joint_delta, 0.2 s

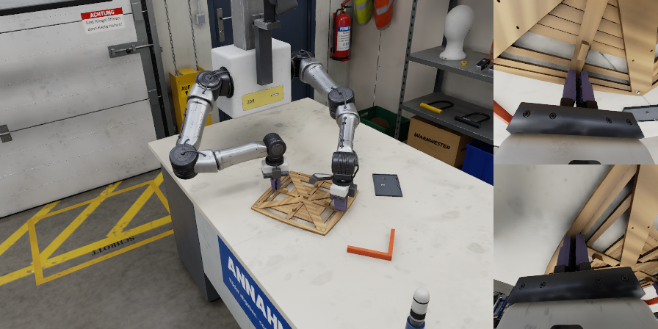R joints 58 42 -75 121 -114 96 98, 409 -154 26, 0 0 -100, 39 92 0, 6. L joints 82 -7 -105 38 97 -75 -105, 651 -38 26, 0 0 -100, -50 86 0, 6. Torso joints 238. Base. Camera 1524 -851 896, -77 40 -51, 49 87 -6

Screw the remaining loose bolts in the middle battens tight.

R467493539499485523767497 L494500514499484496217497 B500500500
